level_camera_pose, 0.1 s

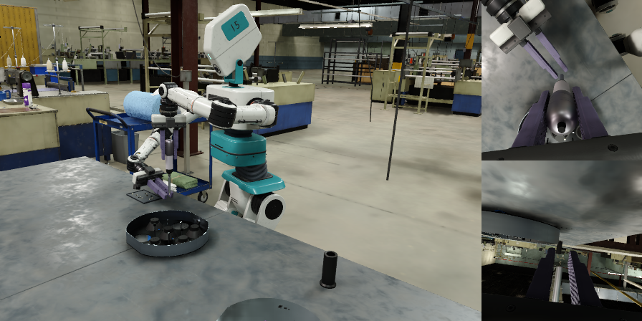R -287 574 1511, 69 32 -65, 68 0 73, 22. L -274 405 1501, -1 100 0, 95 1 32, 36. Base. Camera 1409, 1 27 96, 100 -3 0
R428643628569532435568500573022 L431601625499600500595501532036 B500500500

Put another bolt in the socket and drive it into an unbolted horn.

R426643630570535437567500574022 L432599623499600500595501532000
